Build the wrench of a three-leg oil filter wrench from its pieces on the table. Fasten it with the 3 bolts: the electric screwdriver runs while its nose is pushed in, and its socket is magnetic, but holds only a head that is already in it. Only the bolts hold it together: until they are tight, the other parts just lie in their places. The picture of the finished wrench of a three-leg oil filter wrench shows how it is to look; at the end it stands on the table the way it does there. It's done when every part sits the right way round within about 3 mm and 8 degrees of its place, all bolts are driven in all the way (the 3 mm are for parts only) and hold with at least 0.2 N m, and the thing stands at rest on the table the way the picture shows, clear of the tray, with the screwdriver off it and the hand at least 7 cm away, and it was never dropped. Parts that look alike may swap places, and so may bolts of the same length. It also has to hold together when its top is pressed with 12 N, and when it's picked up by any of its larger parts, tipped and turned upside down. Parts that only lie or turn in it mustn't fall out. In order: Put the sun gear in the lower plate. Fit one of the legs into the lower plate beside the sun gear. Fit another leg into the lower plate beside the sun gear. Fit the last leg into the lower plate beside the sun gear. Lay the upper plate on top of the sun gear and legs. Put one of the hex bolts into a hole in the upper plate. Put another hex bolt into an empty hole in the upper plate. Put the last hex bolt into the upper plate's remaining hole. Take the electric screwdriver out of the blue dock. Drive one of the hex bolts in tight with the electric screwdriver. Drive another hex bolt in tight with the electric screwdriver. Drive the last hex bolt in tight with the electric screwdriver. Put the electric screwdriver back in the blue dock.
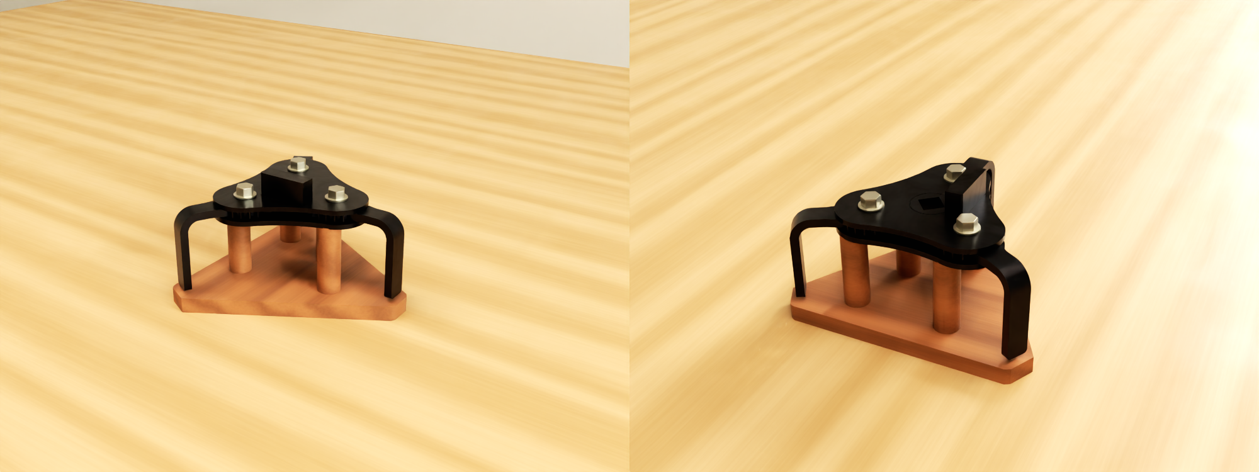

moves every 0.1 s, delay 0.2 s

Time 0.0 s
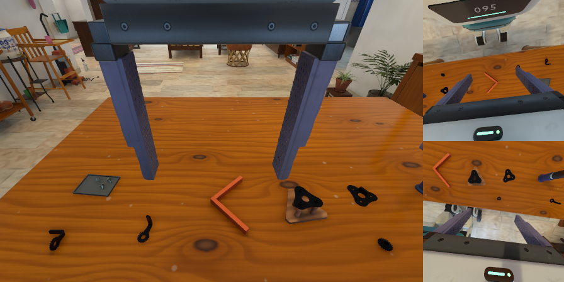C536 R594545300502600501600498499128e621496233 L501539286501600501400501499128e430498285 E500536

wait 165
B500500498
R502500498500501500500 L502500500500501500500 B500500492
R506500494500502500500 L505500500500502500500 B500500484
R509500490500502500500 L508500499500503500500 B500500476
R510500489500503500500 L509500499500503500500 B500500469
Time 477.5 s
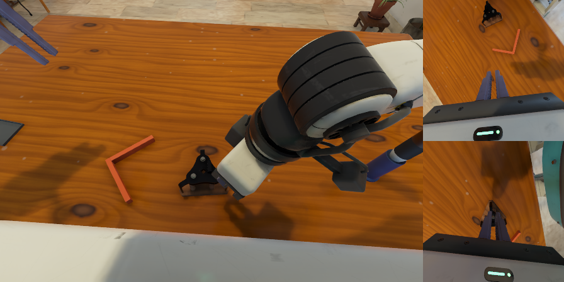C557 R506591285477597510434492425010e595529290 L425552327531594511448527419012e369515259 E504557

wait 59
R498502502499500500500e499498500
R494506506 Le501496499
R491508509
R490509509
R492510506
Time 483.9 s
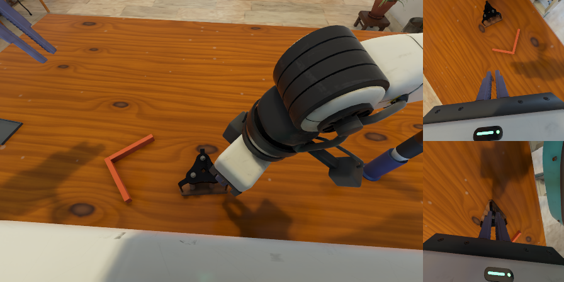C557 R504592287477597509434491425010e593529291 L425552327531594511448527419012e369514258 E504557

R495508504
R498506502
R500504501
R500503501
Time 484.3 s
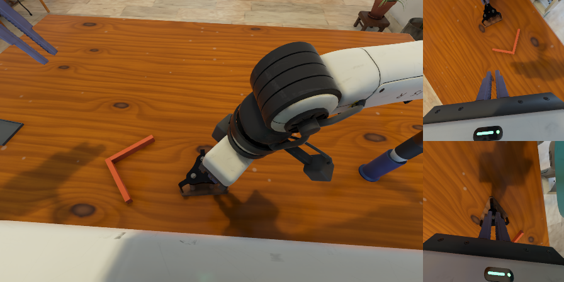C557 R501596289477597509434491425010e591531292 L425552327531594511448527419012e369514258 E504557

R500502500
R501502500
R501503500499500500500
R502503500
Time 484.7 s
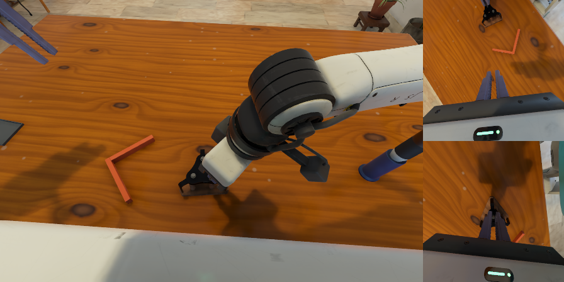C556 R501597289477597510434492425010e591532292 L425552327531594511448527419012e369514258 E504557

R503503499
R503503499499500498500
R502503499498500495500
R500501500497500493500
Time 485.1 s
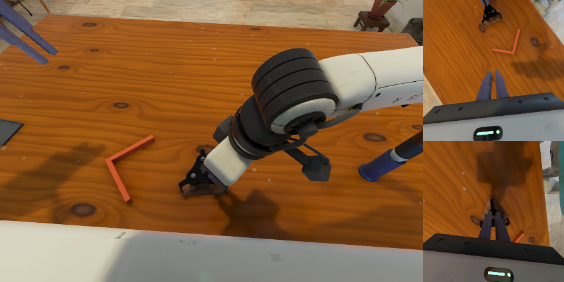C556 R502597289477597509434491425010e592532292 L425552327531594511448527419012e369514258 E504557

R500500500496500491500
R500500500496500492500
R499501500498500495500
R499502500
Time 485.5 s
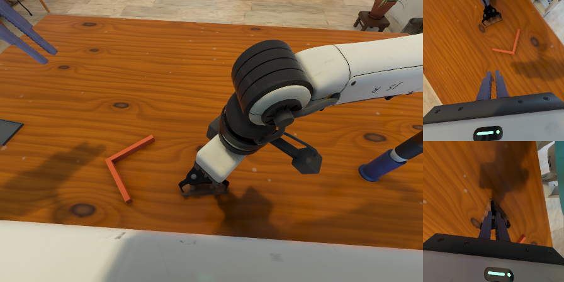C557 R502598289488599504433494426010e584530295 L425552327531594511448527419012e369514258 E504557

R499501500501500501500
R499501500
hold
hold
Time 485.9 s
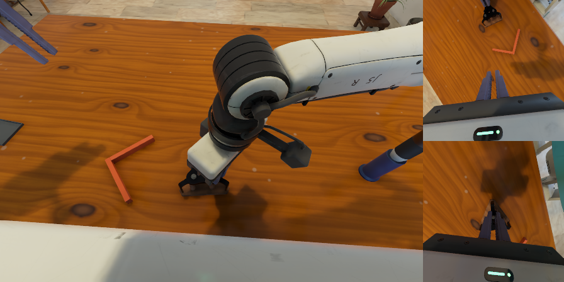C557 R502598289490599503433496426010e583530295 L425552327531594511448527419012e369514258 E504557

hold
hold
hold
hold
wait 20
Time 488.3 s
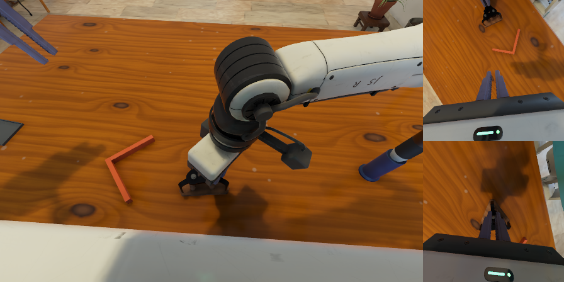C557 R502598289490599503433495426010e583530295 L425552327531594511448527419012e369514258 E504557

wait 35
R500501500500500501500
R499502500501500502500
R499503500
R499503501
R500503500
hold
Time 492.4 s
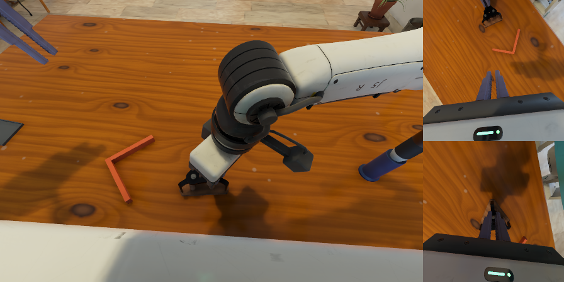C556 R501599289488599504433495426010e584530295 L425552327531594511448527419012e369514258 E504557

R501504499
R502504499
R502504499498500497500
R501503500496500493500
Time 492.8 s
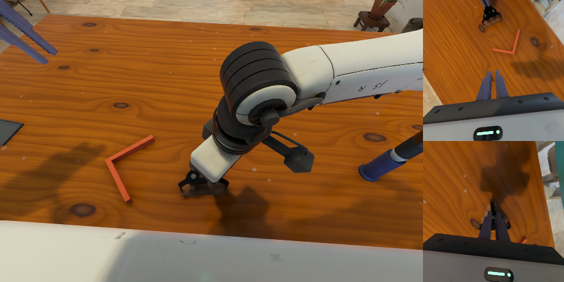C556 R502599289487599505433495426010e584531295 L425552327531594511448527419012e369514258 E504557

R500503500496500491500
R500503500496500491500
R500503500497500494500
R500503500499500498515
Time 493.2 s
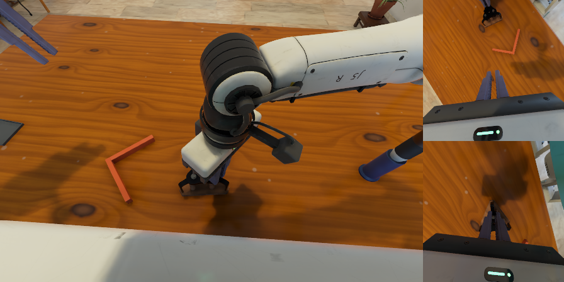C556 R501599289498600499433498426010e577529297 L425552327531594511448527419012e369514258 E504557

R500503500500500500508
hold
hold
hold
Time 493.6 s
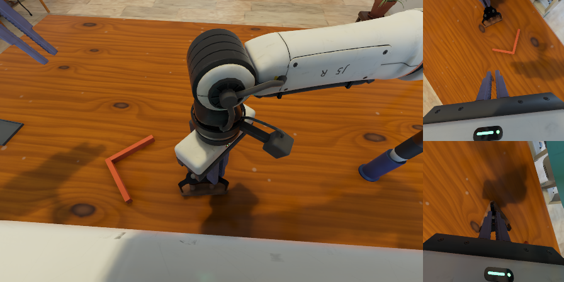C556 R501599289500600498433499426026e576529297 L425552327531594511448527419012e369514258 E504557

hold
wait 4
R500499500
R500494500
R499488501500500500506
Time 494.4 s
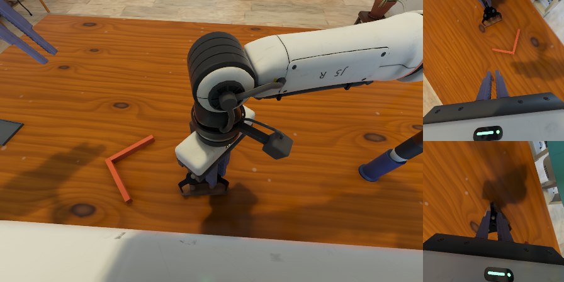C557 R501599289500600498433499426018e576529297 L425552327531594511448527419012e369514258 E504557

R499480501
R500475499
R501477499
R500483500
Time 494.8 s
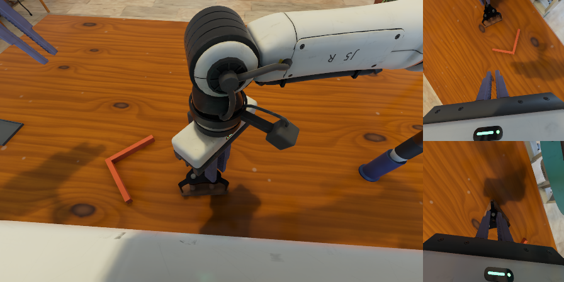C557 R501591289500600498433499426018e576525297 L425552327531594511448527419012e369514258 E504557

R500490501
hold
hold
hold
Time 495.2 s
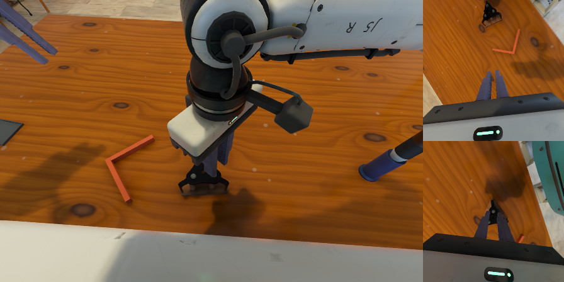C557 R501586289500600498433499426024e576522297 L425552327531594511448527419012e369514258 E504557

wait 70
R501497501500499500505 L502497500499501500508
R505488504500496500500 L507491498498503501500
R513480509501491500513 L516490496496507503518
R525475516502484499500 L530498494492513504500
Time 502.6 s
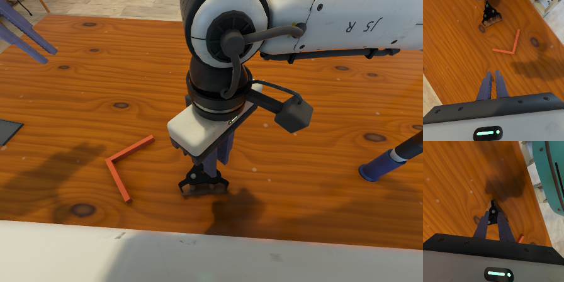C556 R502585290500600498434499425024e577521296 L426551327531594509447526419012e370513260 E504557

R534474520503477499508 L541509492489518504522
R538476520503472499500 L543516491488519504500
R542479518503470498505e536490482 L542519489488519503505e532492535
R546481516503469497500e540483475 L542521490488519501500
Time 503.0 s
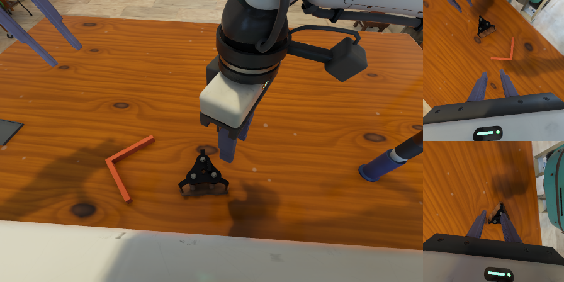C557 R513574297501600502457502410043e589518292 L440552324526596491429512431037e381507274 E504557

R548483513503469497505 L541523491488518500506
R549486510504468496500e538500472 L539525490488517500500
R550488507504467496505e537500469 L537526490488516499508
R549486504503467495500e535497465 L537527490488515498500
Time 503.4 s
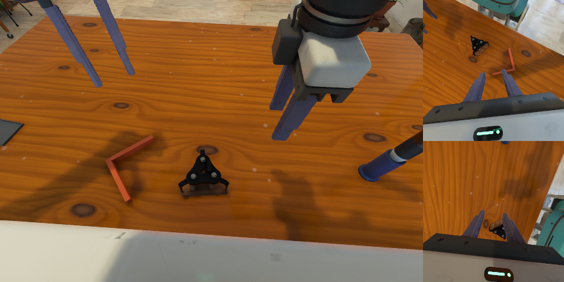C556 R533566303502600507504507400053e607515280 L459562320517593466412499453048e398508290 E504557

R549487500503468494508 L537528490488515497500
R549490497503468494500 L536530490488515497500
R550491494503468494500 L534530490489514497500
R551493490503468493500e527511455 L532530489489513497500e544525514
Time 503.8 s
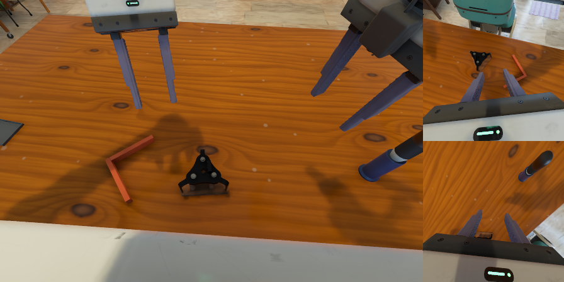C557 R555560304503599514552511415066e622517264 L476574315509583446403495476056e417517301 E504557

R550495487503469493500 L530530487489511496500
R549498486503470493500 L527532485490510496500
R547501486502471492500 L521531486492508497500
R545505485502473492500 L513523489496504498500
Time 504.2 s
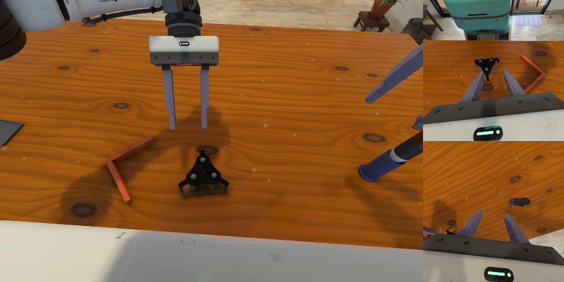C556 R577558299504598521586508449066e633524242 L490589309501572431400498496056e436530306 E504557

R538509486502478493500 L506515492499501499500
R525513491501485495500 L502507496
R513512496500492497500 L500502499500500500500
R505506500
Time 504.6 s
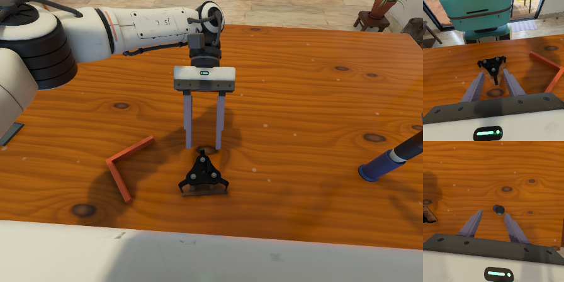C556 R596561293504596526599500484066e637530223 L495598305499568426400500502056e440536306 E504557

R501502500
hold
hold
hold
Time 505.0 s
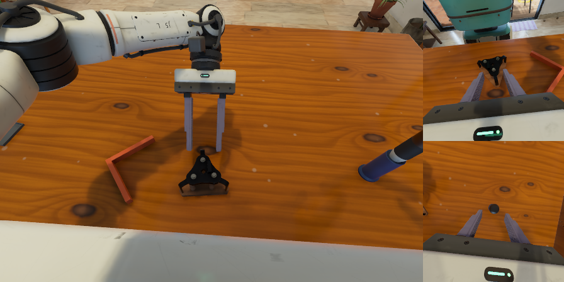C557 R598564293505596526599498488066e637530221 L495598304499568426400500502056e440536306 E504557

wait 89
R500501500500500500493 L500501500
R500508503 L500507495
R501516506500500500484 L500513490
R501523507 L499517488
R501529507 L499518488
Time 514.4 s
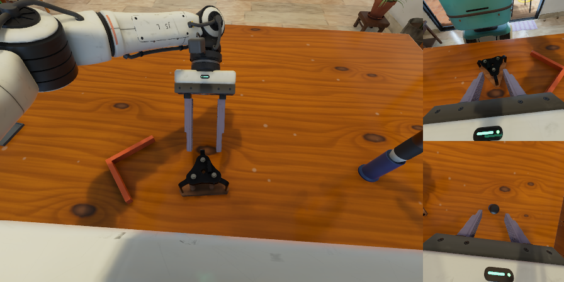C556 R598566294505596526599498488053e637531221 L495600303498567426400500502056e439537306 E504557

R501531508 L500517488e496504500
R501529508 L500515490
R501523506 L500512494
R501516504 L499510497
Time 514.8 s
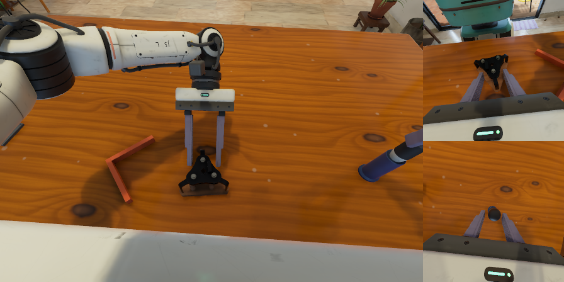C556 R598578297505596526599498488050e637532219 L495607297498567426400500502056e437539306 E504557

R500511503 L500508499
R500507503501500500496 L500508500
R500503502 L500509500
L500512500
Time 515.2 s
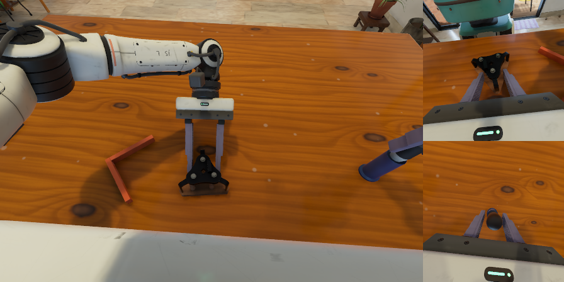C556 R598585299505596526599498488050e637532219 L495611296499567426400500502056e437541306 E504557

hold
R500501501499500500460
R500501501499500500460
R500500501500500500467
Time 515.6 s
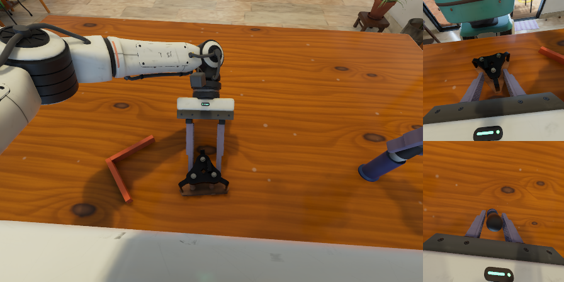C556 R599586299505596527599498488035e637532220 L495611297499566425400500502056e437542306 E504557

hold
hold
hold
hold
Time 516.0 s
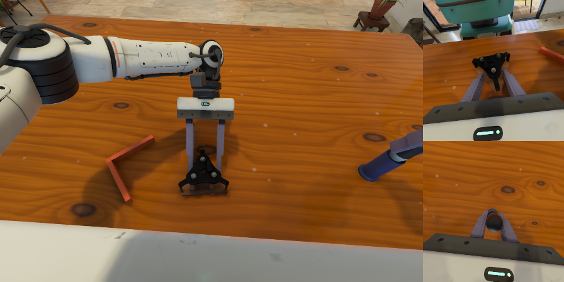C556 R598586299505596526599498488033e637532219 L495611296499566425400500502056e437542306 E504557

hold
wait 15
R500497501
R501489501
R501477500
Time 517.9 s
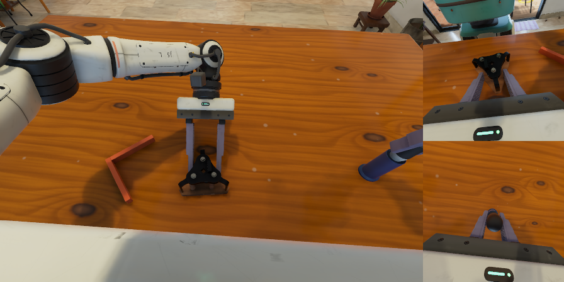C556 R598585299505596527599498488033e637532219 L495611296499566425400500502056e437542306 E504557

R500464501
R499456501
R500452500
R491457500499497500500
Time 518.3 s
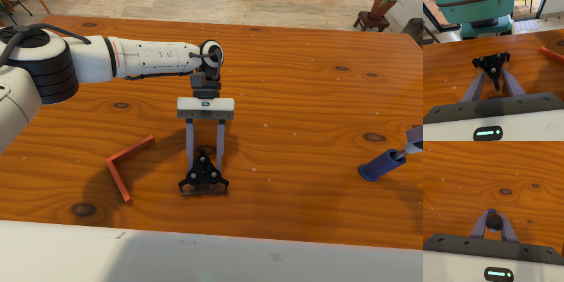C556 R599571299505596527599499488033e637531223 L495611296499566425400500502056e437542306 E504557

R471471499499491500500e497488528
R455485499498486499500
R448494499498484499500e493486535
R447498500498483500500
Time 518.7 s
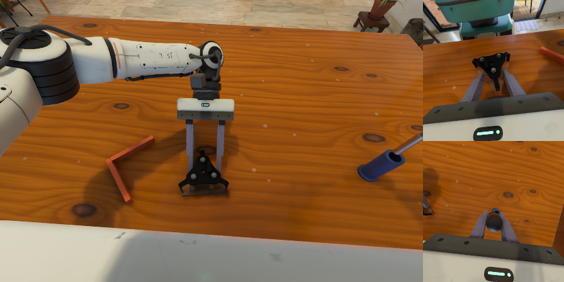C556 R588559298502597525600498501033e635528236 L495612296499566425400500502056e438543306 E504557

R448500499498483501500
R448502499498483501500e485488534
R448503500499483501500
R448503500500483501500 L498512501
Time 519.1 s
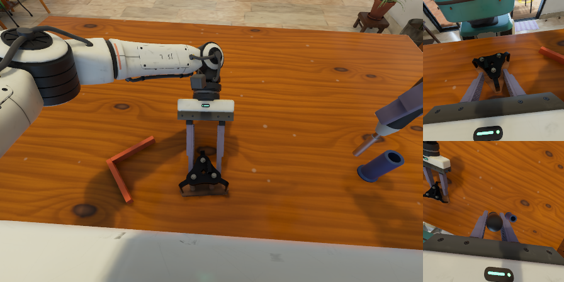C556 R564558297496597522596498526033e630521252 L495611296499566425400500502056e437542306 E504557

R448504500500482501500
R447505499499482501500
R448505499499483501500
R449505499500483501500e469493533
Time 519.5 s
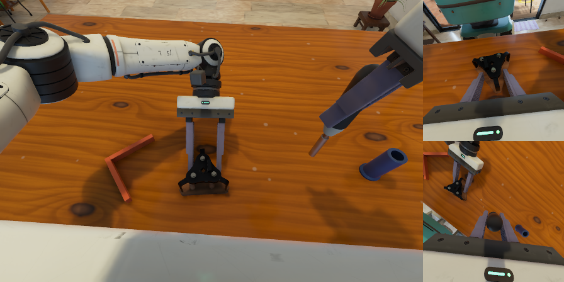C556 R541558296490598520586498551033e618516269 L495610297499566425400500502056e437541306 E504557

R449507500501483502500
R448508500501483502500
R449508499501483502500
R450507499501483502500e462499523
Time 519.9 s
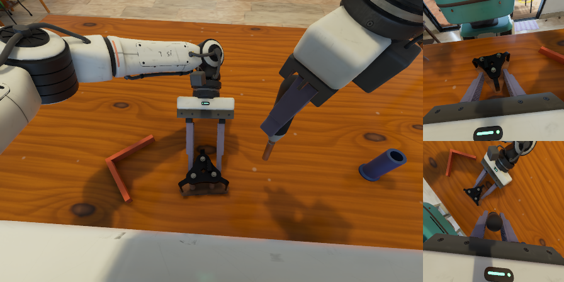C556 R518562295484597517570499572033e603514283 L495610297499566425400500502056e437542306 E504557

R450509498502484502500
R458509498502487502500
R473507500501492501500
R486505502500495501500
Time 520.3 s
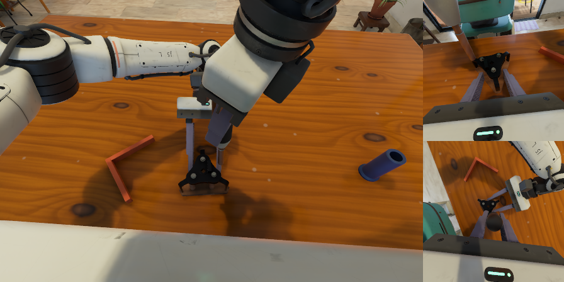C556 R498566294479597514551498586033e586515293 L495611297499566425400500502056e438542306 E504557

R493503502
R496502501500499501500
R498501501
hold
